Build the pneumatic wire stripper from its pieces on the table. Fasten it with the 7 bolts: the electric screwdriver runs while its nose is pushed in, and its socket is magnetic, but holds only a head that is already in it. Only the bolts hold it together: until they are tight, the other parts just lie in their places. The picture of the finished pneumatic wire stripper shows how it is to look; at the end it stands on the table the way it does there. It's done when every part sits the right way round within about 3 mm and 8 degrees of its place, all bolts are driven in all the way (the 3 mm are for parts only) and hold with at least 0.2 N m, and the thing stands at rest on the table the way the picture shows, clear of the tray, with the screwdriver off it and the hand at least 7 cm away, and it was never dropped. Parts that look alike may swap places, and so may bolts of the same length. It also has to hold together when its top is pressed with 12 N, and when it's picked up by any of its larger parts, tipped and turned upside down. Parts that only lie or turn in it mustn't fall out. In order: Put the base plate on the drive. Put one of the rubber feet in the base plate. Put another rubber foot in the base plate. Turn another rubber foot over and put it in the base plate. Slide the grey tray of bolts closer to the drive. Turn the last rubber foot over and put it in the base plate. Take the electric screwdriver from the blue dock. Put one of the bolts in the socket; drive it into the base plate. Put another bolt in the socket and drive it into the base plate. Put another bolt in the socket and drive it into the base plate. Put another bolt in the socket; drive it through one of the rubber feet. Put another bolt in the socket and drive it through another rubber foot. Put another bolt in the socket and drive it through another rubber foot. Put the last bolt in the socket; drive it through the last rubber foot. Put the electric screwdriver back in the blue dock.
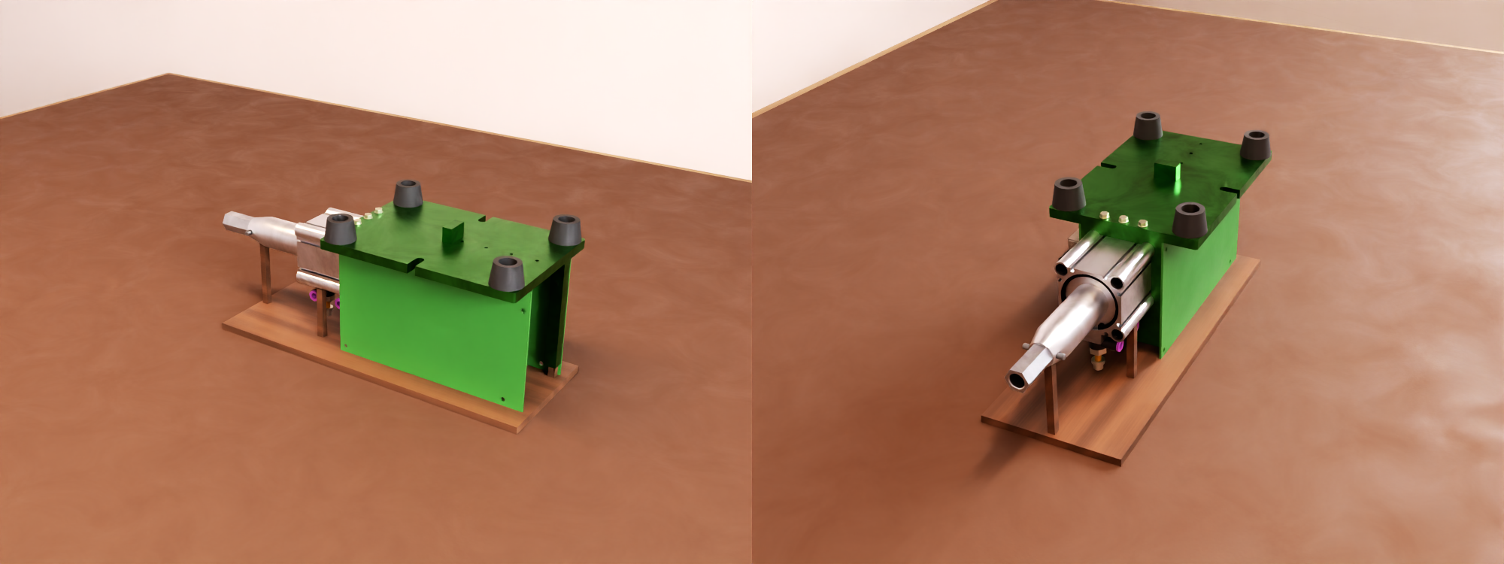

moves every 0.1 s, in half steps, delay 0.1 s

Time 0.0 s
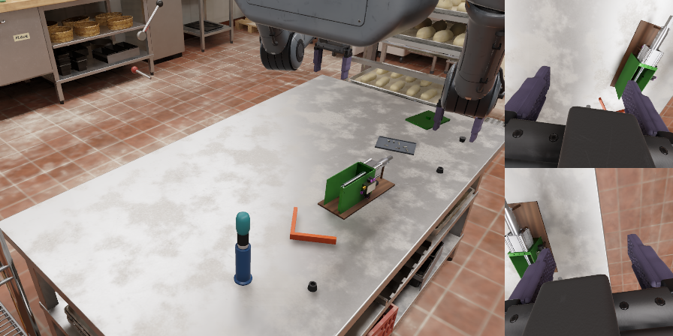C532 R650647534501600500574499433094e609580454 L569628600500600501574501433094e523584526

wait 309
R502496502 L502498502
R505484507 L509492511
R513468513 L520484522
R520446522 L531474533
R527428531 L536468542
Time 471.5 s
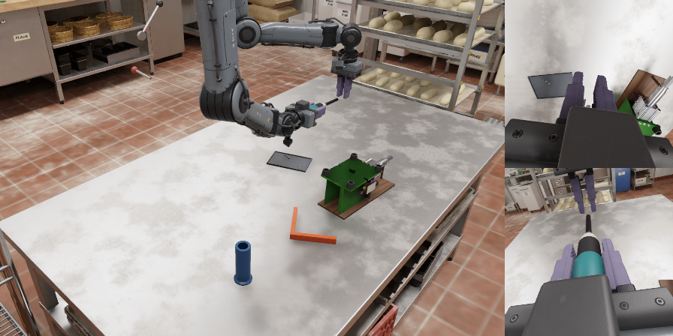C532 R560653590563510577578500437034e489598482 L587657624500600501578501437016e498595612

R526484446480514516500 L493512493496524500500
R556480448471520523500 L482524480494540497500
R570476447467522529500e517494470 L471532473492554497500
R567476441467522531500 L465536466490564497500
R558476432468522533500 L462538462488568495500
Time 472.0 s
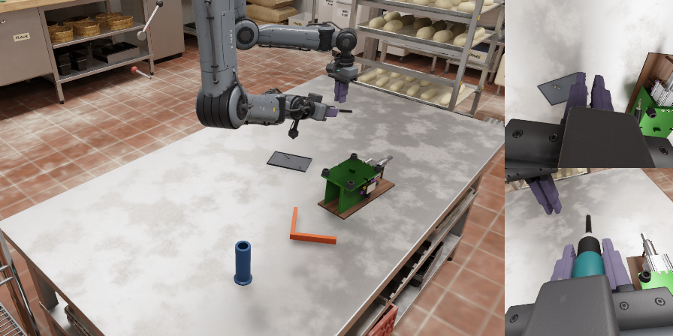C532 R570648577568539563568498427034e489597470 L583662620501600497556497417010e495596611

R547478423468522535500 L459536465489568493500
R541480414468524539500 L461536466491568491500
R534480409469526545500 L461538466491566491500
R523480402471526549500 L461538466489566489500
R511482395472526551500 L459536465489566487500
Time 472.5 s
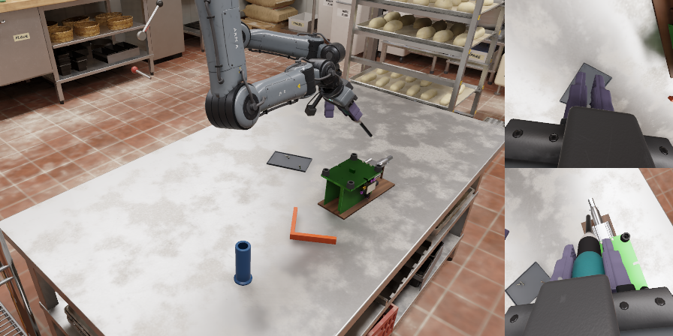C532 R582642554556577530551496414034e494596468 L572672610502599486493486401010e489598611

R495488393476526556500 L462536464489566487500
R483494398480526558500 L462540464489566487500
R475500415484524555500 L464538464490566483500
R475502433489520545500 L464538464490564481500
R480510460493512529500 L461538466490564481500
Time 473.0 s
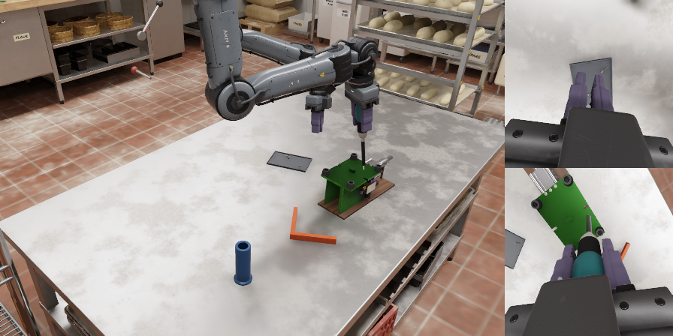C532 R581639527513599503531499405034e492598489 L561683600503597475434483427010e483598620

R490520485497504512500 L461538466490564481500
R496518498 L463538468490562479500
L465540468490560477500
L473544475492546481500
R500498502500500502500 L484548484495528487500
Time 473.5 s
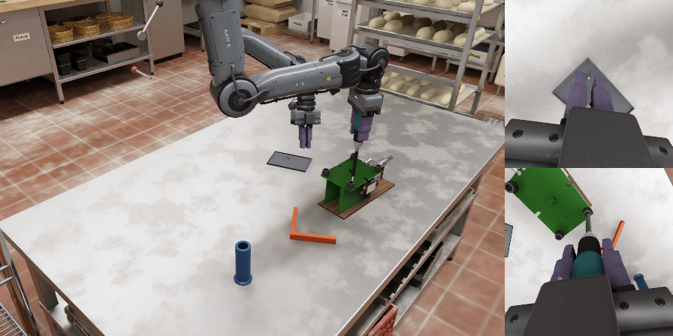C532 R578642521500600499526499403034e493598491 L550694591503593464402496480010e481596629

L493542493499514494500
L498530498
L500516500
hold
hold
